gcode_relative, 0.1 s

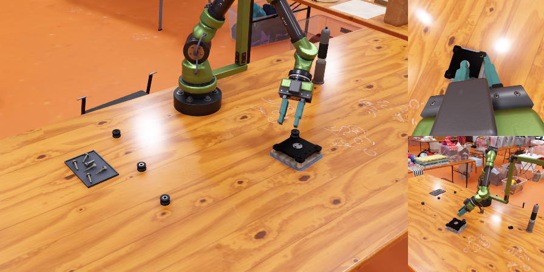R 380 61 96, 37 -59 -72, -85 -53 0, 34. Camera 1199 -852 815, -68 50 -54, 59 81 1

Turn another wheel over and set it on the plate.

G91 G1 X-0.6 Y-21.7 Z4.1 A-0.2 B-0.1 C-3.1 S38.4
